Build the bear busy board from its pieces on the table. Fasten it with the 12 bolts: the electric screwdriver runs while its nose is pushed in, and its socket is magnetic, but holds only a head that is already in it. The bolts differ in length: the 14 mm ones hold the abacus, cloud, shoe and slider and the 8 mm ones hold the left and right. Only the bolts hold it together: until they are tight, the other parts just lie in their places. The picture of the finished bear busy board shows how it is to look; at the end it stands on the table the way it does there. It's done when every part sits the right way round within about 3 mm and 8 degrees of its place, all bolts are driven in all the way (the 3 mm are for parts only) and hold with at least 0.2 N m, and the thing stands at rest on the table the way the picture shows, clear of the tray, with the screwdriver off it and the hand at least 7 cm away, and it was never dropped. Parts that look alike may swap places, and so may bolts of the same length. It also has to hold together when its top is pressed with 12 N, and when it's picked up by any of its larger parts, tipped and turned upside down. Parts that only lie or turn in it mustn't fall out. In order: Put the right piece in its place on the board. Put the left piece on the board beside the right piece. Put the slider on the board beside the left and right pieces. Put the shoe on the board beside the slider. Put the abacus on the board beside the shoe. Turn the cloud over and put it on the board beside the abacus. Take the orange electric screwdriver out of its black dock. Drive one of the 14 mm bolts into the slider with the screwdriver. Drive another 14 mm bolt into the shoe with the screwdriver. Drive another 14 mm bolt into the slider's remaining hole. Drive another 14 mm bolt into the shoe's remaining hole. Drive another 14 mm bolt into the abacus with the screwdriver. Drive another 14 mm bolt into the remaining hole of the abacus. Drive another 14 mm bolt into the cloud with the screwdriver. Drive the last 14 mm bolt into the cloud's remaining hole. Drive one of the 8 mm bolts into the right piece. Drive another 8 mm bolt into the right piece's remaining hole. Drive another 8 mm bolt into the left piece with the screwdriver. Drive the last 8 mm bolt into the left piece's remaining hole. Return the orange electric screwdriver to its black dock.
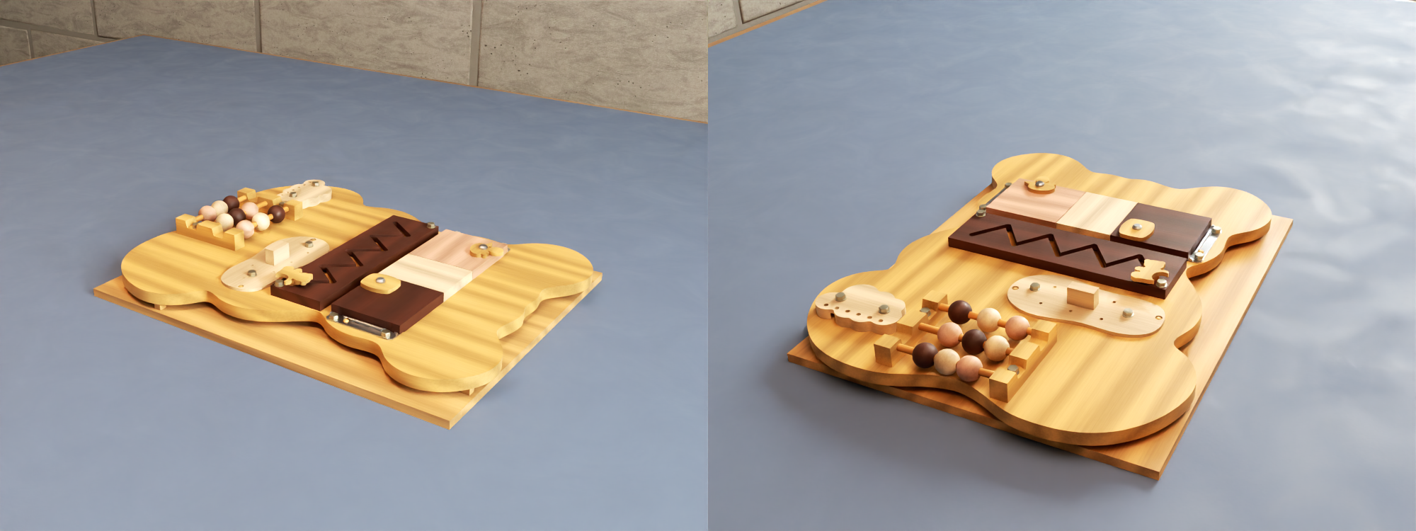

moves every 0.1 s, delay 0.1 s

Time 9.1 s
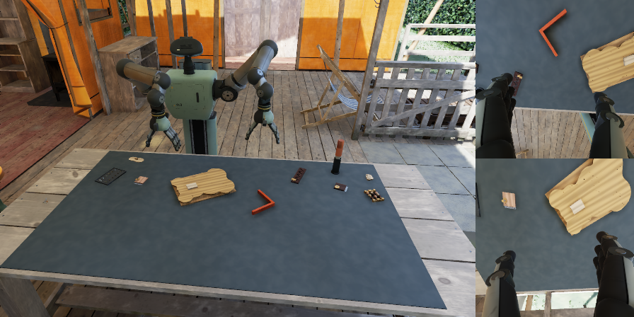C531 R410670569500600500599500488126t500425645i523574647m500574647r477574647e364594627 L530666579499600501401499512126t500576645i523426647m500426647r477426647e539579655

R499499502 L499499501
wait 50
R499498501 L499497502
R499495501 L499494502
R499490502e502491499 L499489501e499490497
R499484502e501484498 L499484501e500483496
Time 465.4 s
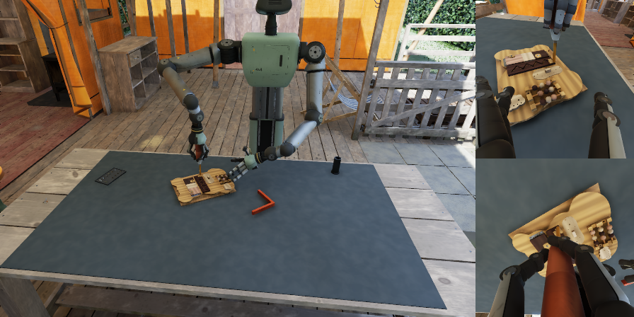C531 R446708604497600491600503498027t500485644i523498646m500529646r477501645e405603660 L491722601410542510511500599126t500576645i523398630m500426647r477398629e607669644

hold
hold
R500504502
hold
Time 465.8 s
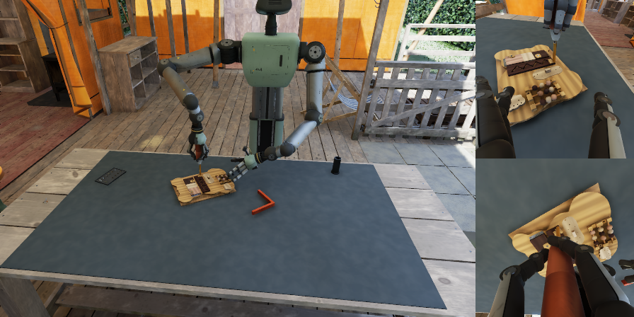C531 R446708604497600491600503499027t500485644i523498646m500529646r477501645e405603660 L491722601410542510511500599126t500576645i523398630m500426647r477398629e607669644

R501503503
hold
hold
R500504502
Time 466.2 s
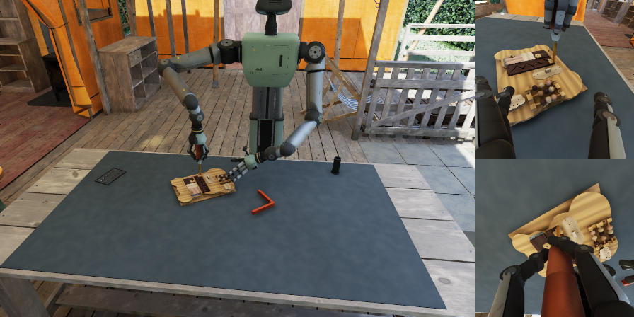C531 R446708604497600491600503498027t500485644i523498646m500529646r477501645e405603661 L491722601410542510511500599126t500576645i523398630m500426647r477398629e607669644

hold
hold
hold
hold
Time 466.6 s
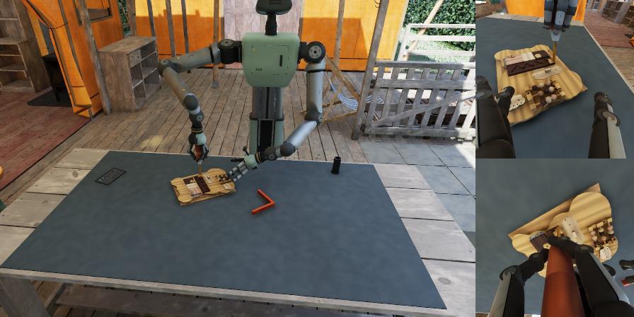C531 R445708604497600491600503499027t500485644i523498646m500529646r477501645e405603661 L491722601410542510511500599126t500576645i523398630m500426647r477398629e607669644

hold
hold
hold
R501504502
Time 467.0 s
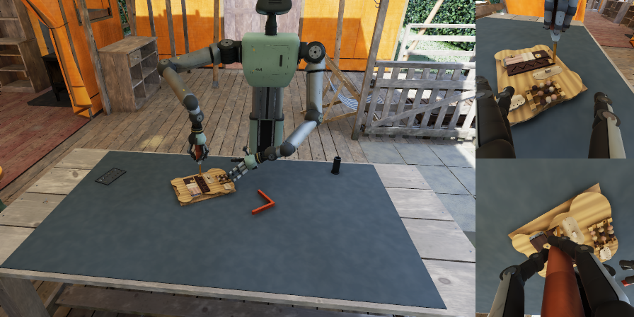C531 R445709604497600491600503499027t500484644i523497646m500529646r477501645e405603661 L491722601410542510511500599126t500576645i523398630m500426647r477398629e607669644

Ri500500501
Ri500499500r500499500
hold
hold
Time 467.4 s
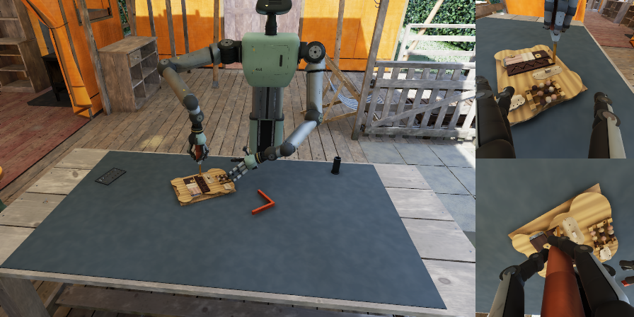C531 R446709604497600491600503499027t500484644i523498646m500529646r477500645e406603660 L492722601410542510511500599126t500576645i523398630m500426647r477398629e607669644

hold
hold
Re507557526
hold
Rr500498499
